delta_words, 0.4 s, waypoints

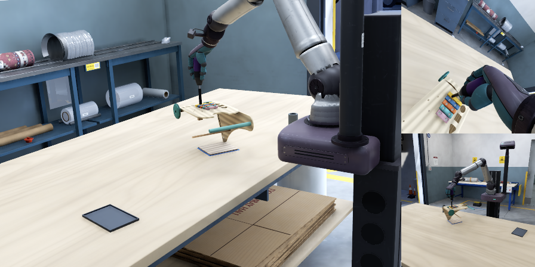R -30 337 1907, -1 100 -2, -62 0 79, 26, tips 15 25 124, 21 66 126, 4 66 125, -13 59 122, -28 61 109. Base. Camera 622, -2 28 96, 100 6 0

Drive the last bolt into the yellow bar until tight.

R up 4 cw 4 close 15t503536486i499478492m500488495r500500500l500500500 B500500500
